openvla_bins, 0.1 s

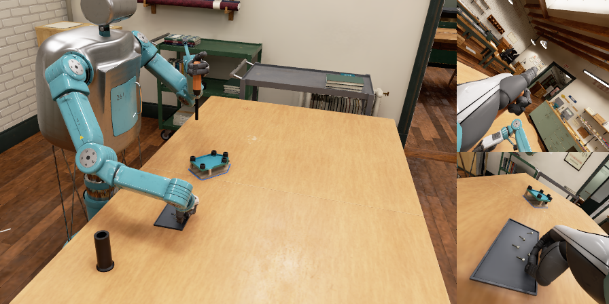R -145 222 1286, -21 81 55, 46 -41 78, 0, tips 18 41 105, 19 54 107, 6 44 67. L -139 -264 1264, -50 29 -82, -87 -22 45, 0, tips 66 -94 79, 22 -36 64, 5 -34 62. Base. Camera 783, 4 -89 -45

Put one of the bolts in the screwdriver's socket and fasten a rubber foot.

128 127 128 128 128 128 0 128 128 128 128 128 128 128 128 128 128 128 128 128 128 128 0 128 128 128 128 128 128 128 128 128 128 128 128
